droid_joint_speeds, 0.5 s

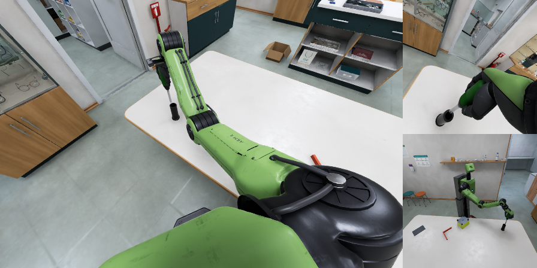R joints 56 -6 70 -90 -7, 712 -93 1014, -1 -2 -100, 98 18 -1, 27, tips 15 24 124, 25 68 125, 5 65 125, -10 43 56. Torso joints 692. Base. Head -22 56. Camera 117 -27 1435, 52 -21 -83, -38 -93 0

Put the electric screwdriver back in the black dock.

[-0.03, 0.01, 0.03, 0.00, 0.00, 0.87, 0.000, 0.000, 0.000, -0.001, -0.003, -0.002, 0.000, 0.000, 0.000, 0.000, 0.000, 0.000, 0.000, 0.000, 0.000, 0.000, 0.00, 0.00]
